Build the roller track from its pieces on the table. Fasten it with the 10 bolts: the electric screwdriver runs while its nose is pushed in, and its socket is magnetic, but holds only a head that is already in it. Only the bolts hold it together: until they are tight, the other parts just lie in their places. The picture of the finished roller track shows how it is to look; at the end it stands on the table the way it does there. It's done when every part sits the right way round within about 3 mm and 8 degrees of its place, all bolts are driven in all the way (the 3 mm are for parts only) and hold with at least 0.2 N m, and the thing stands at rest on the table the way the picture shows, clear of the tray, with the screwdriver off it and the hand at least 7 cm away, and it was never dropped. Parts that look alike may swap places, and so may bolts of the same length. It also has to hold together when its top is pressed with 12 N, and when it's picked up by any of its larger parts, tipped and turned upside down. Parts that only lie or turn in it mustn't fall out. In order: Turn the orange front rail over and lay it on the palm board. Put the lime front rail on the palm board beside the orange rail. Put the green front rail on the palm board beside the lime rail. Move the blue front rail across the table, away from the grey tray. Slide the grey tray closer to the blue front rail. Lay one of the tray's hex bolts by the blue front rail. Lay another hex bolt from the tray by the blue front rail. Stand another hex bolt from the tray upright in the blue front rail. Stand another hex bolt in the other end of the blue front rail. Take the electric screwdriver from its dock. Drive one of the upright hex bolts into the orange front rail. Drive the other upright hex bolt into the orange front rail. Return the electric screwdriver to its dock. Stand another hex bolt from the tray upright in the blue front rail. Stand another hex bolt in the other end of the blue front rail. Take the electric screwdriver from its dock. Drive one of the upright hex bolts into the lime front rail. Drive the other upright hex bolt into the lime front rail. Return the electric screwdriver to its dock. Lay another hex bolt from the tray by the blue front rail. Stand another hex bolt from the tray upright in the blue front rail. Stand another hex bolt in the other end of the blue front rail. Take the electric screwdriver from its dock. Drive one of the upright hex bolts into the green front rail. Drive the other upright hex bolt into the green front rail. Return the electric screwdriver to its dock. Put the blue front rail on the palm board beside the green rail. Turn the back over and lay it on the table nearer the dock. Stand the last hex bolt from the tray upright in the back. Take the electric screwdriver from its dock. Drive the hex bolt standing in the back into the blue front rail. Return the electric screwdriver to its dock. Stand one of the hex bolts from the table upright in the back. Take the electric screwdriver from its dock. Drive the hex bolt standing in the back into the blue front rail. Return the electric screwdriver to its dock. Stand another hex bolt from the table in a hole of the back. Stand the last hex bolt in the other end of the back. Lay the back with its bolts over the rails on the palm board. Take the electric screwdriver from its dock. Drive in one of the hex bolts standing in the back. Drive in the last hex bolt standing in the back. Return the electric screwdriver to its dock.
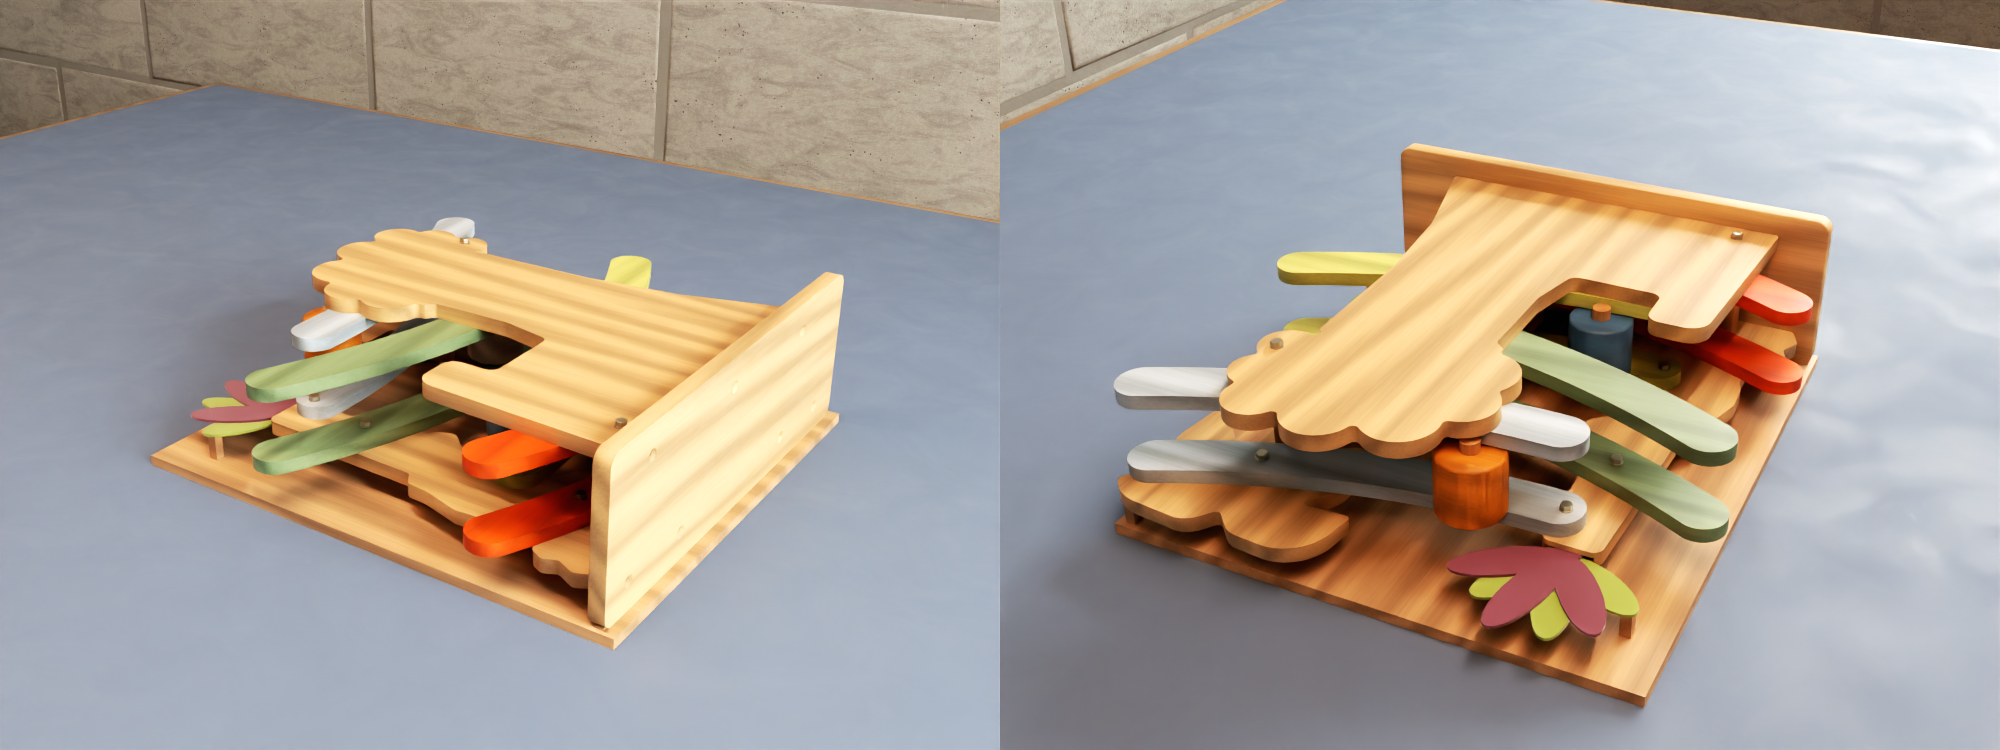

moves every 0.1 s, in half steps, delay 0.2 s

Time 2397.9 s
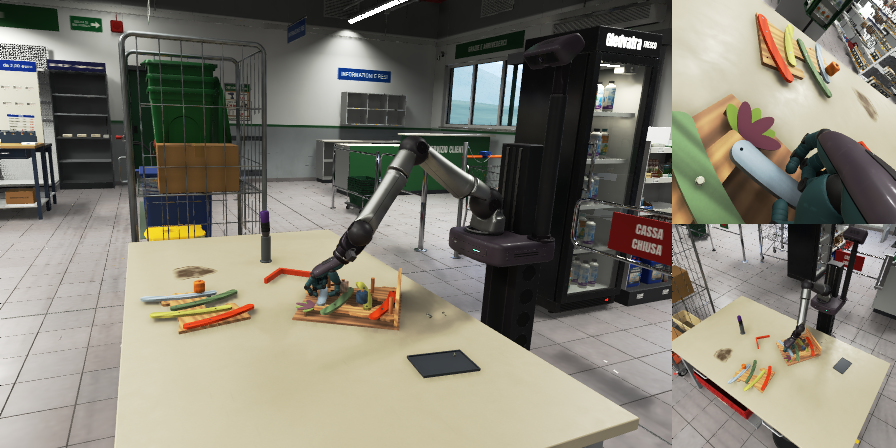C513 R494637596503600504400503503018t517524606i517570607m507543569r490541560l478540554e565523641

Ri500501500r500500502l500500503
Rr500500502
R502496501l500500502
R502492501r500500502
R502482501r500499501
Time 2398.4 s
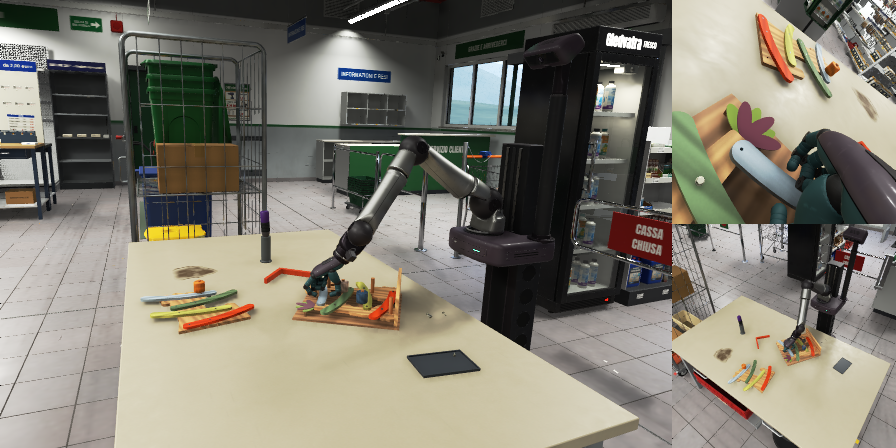C513 R494637596503600504400503503023t516520606i517573607m506543574r490541565l478539558e565523642

R502470504e509484504
R501456503
R502448501
R503452499
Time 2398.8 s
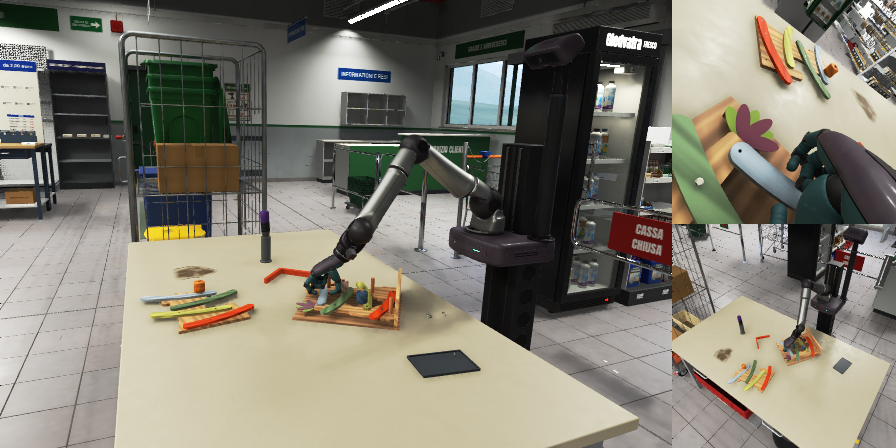C513 R494634596503600504400503503023t516520606i517573607m506543574r490540566l478539559e566521642

R502462501
R503478502
hold
hold
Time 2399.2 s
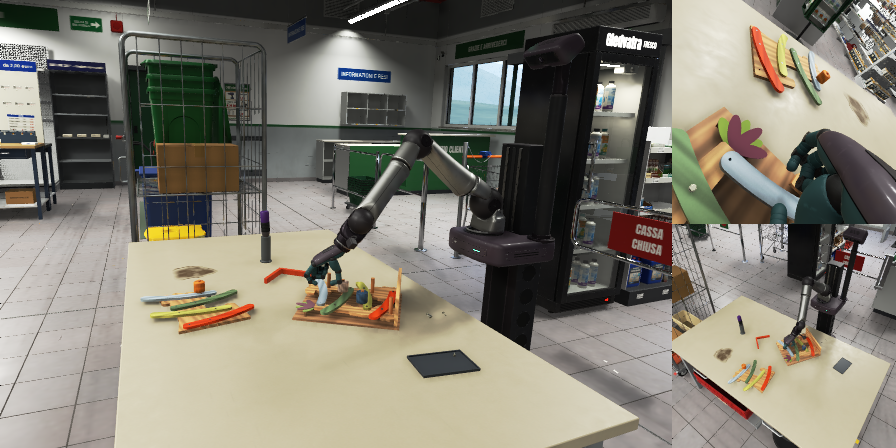C513 R494626596503600504400503503023t516520606i517573607m506543574r490540566l478539559e569517644

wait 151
R500492500
R500482500
R500474500
R499470502
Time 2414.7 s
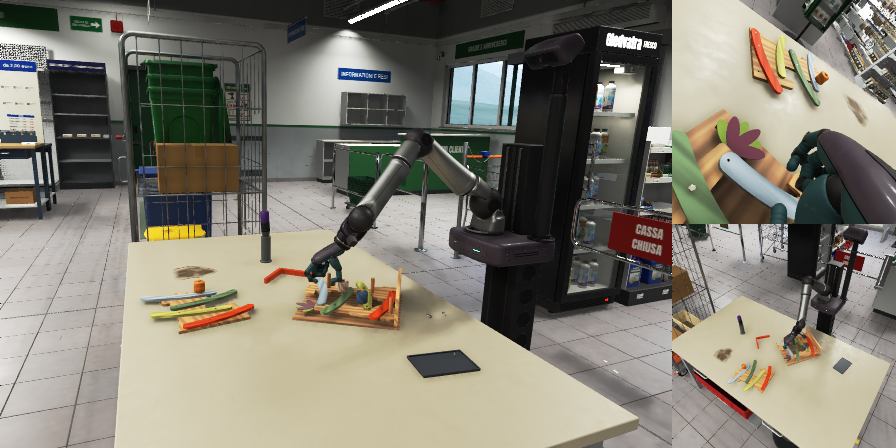C513 R494625596503600504400503503023t516520606i517573607m506543574r490540566l478539559e569516645

R499476502
R499484502
hold
hold
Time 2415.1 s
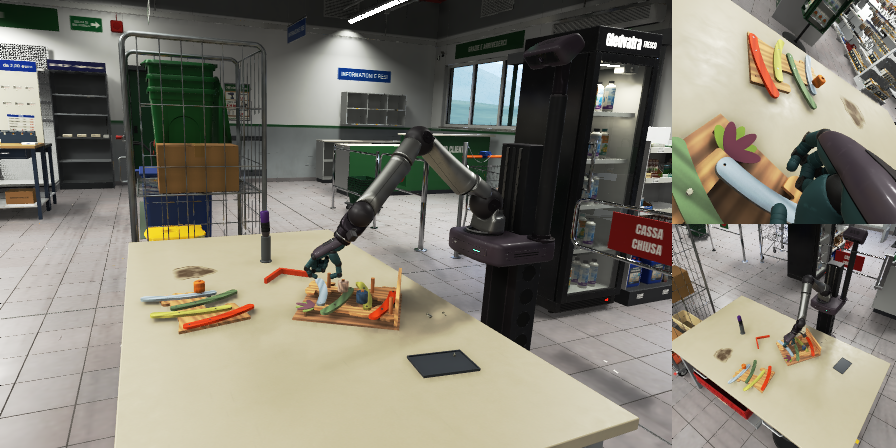C513 R494621596503600504400503503023t516520606i517573607m506543574r490540566l478539559e570514646

hold
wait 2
B500503500
B500508500
B499514500
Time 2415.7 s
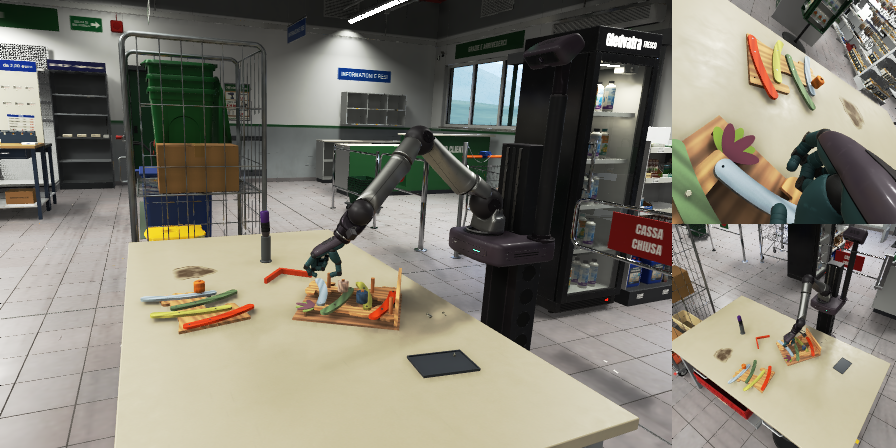C513 R494620596503600504400503503023t516520606i517573607m506543574r490540566l478539559e570514646

B498520500
B498526500
B498531500
B498537500
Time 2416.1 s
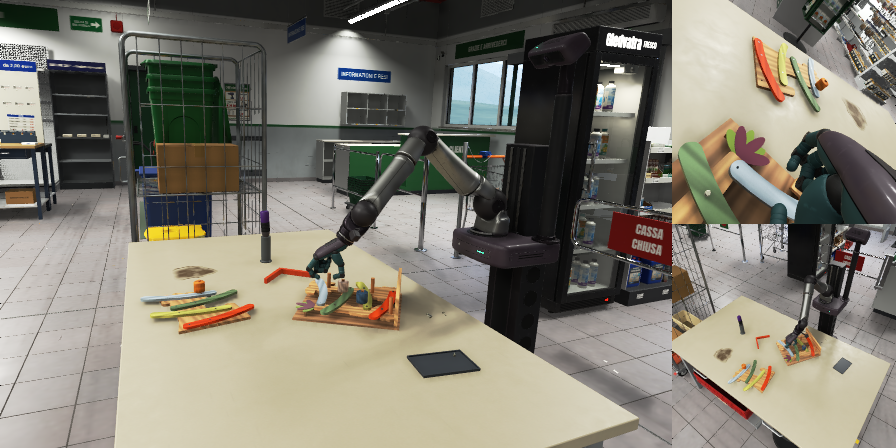C513 R496620590503600504400503503023t516520606i517573607m506543574r490540566l478539559e572514642

B498542500
B497547500
B497552499
B496557499
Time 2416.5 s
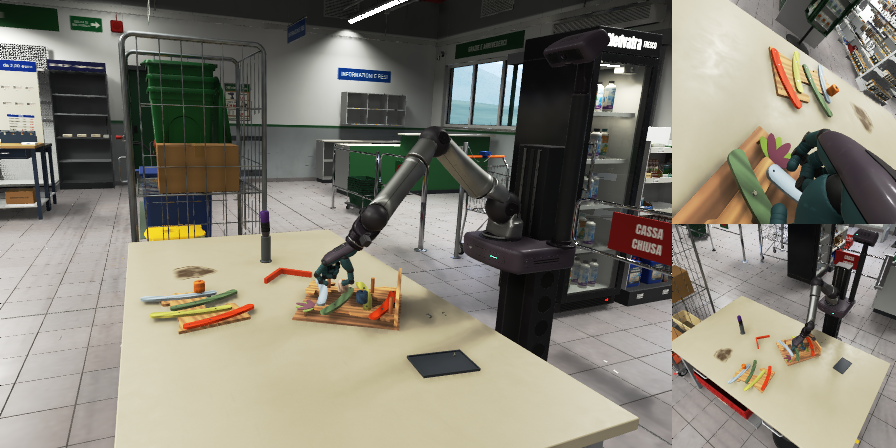C513 R505620573503600504400503503023t516520606i517573607m506543574r490540566l478539559e581514623

B496560500
B496563500
B496567500
B495570500
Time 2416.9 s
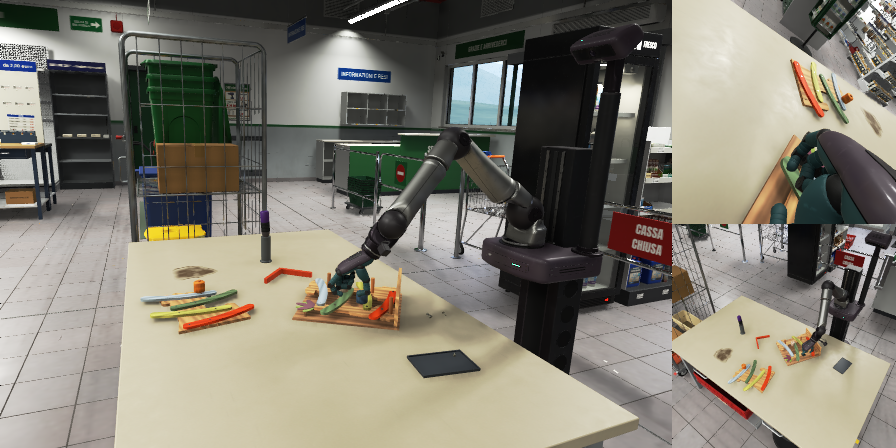C513 R516620551503600504400503503023t516520606i517573607m506543574r490540566l478539559e592514601

B495572500
B495573499
B496575499
B495576500
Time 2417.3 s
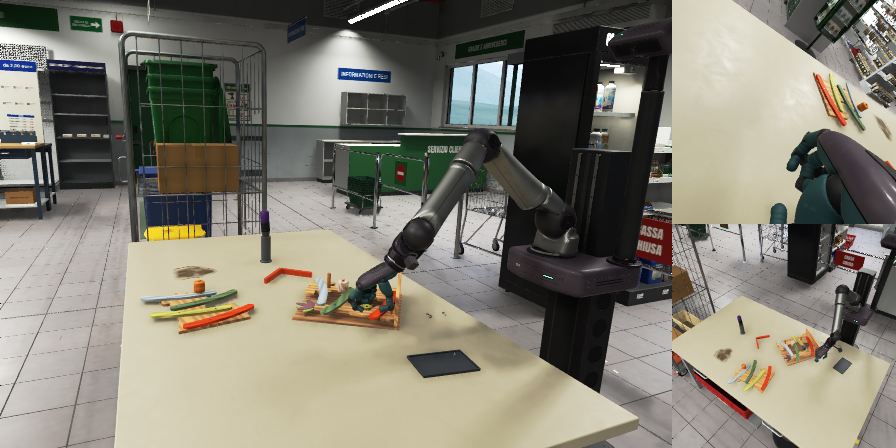C513 R529620524503600504400503503023t516520606i517573607m506543574r490540566l478539559e606514574

B495576500
B495576500
B496575500
B496574500
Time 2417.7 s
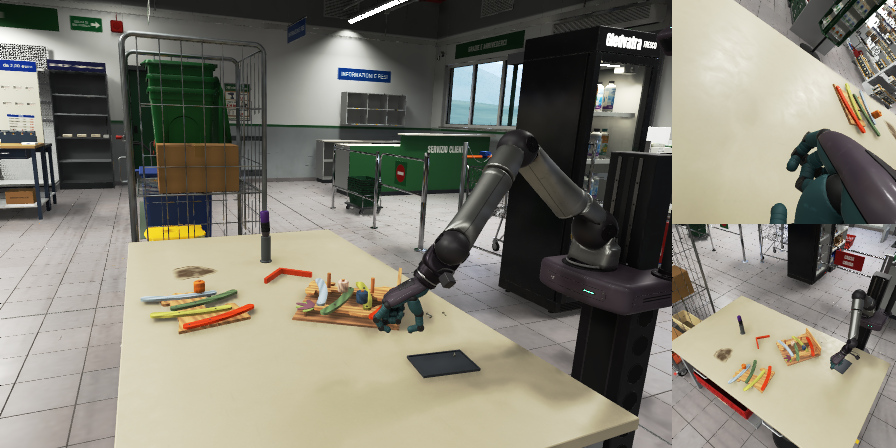C513 R543620495503600504400503503023t516520606i517573607m506543574r490540566l478539559e620514545

B495572499
B495570499
B496568500
B496565500
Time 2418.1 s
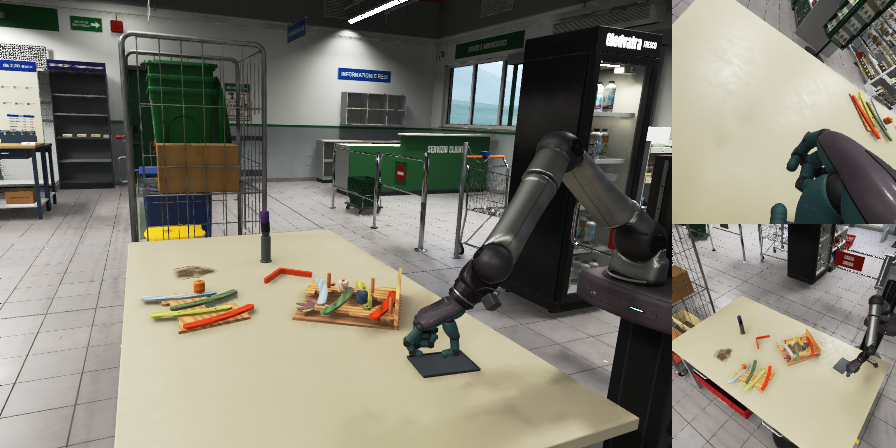C513 R555620471503600504400503504023t516520606i517573607m506543574r490540566l478539559e630514524

B496561500
B496557500
B497553500
B497548499
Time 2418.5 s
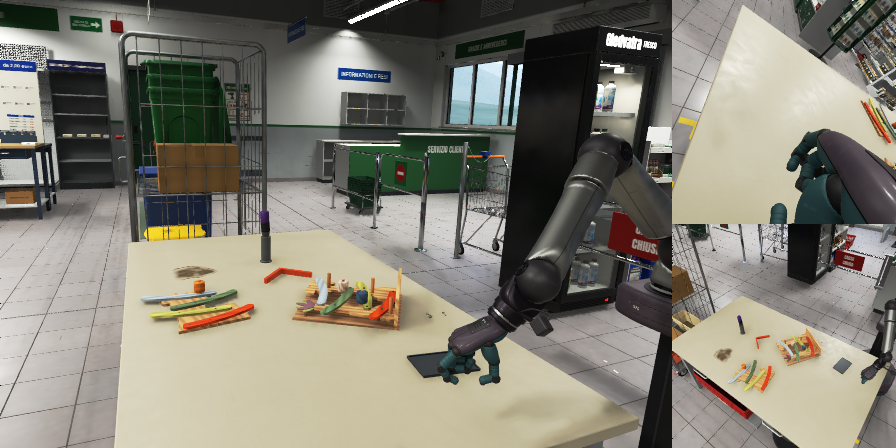C513 R568620444503600504400503503023t516520606i517573607m506543574r490540566l478539559e645514494

B497543499
B497538500
B498533500
B499528500
